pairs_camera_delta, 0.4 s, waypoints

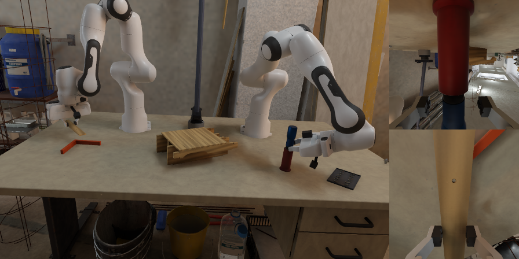R -634 -32 1297, -6 94 34, -71 20 -68, 30. L 413 67 1063, -86 14 50, -45 28 -85, 64. Camera 515, 5 -94 -33

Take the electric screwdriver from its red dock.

R: position x=+73 y=+11 z=-70 rotation rx=-0.9 ry=+1.7 rz=+0.3 grip=-30 | L: position x=-9 y=-2 z=+4 rotation rx=+0.0 ry=+0.1 rz=-0.1 grip=-40
